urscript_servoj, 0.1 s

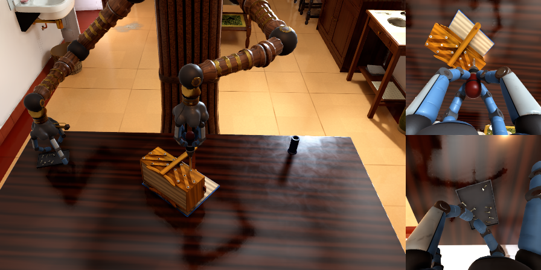R joints 94 46 -87 86 46 -89 38, 505 -660 813, -1 1 -100, 68 -73 -1, 10, tips 0 -15 163, 146 0 158, 0 15 163, -146 0 157. L joints 22 85 -91 84 85 -87 16, 747 21 1100, 0 -2 -100, -70 72 -1, 28, tips 0 23 178, 23 0 177, 1 -24 178, -24 0 178. Torso joints 465. Base. Camera 1720 48 1982, -75 2 -66, 1 100 2
servoj([1.6387, 0.8067, -1.5229, 1.4963, 0.8099, -1.5564, 0.6681]) # right
rq_move(242) # right
set_thumb([0.000, -0.015, 0.163]) # right
set_index([0.146, 0.000, 0.158]) # right
set_middle([0.000, 0.015, 0.163]) # right
set_ring([-0.146, 0.000, 0.157]) # right
servoj([0.3895, 1.4787, -1.5884, 1.4633, 1.4820, -1.5240, 0.2754]) # left
rq_move(219) # left
set_thumb([0.000, 0.023, 0.178]) # left
set_index([0.023, 0.000, 0.177]) # left
set_middle([0.001, -0.024, 0.178]) # left
set_ring([-0.024, 0.000, 0.178]) # left
set_torso([0.465])
set_base([0.000, 0.000, 0.0000])

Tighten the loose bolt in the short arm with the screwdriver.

set_index([0.145, 0.000, 0.158]) # right
set_middle([0.000, 0.015, 0.162]) # right
set_ring([-0.145, 0.000, 0.157]) # right
servoj([0.3899, 1.4797, -1.5875, 1.4645, 1.4827, -1.5249, 0.2761]) # left
rq_move(239) # left
set_thumb([-0.002, -0.004, 0.160]) # left
set_index([-0.015, 0.000, 0.150]) # left
set_middle([0.000, 0.019, 0.146]) # left
set_ring([0.016, -0.002, 0.150]) # left
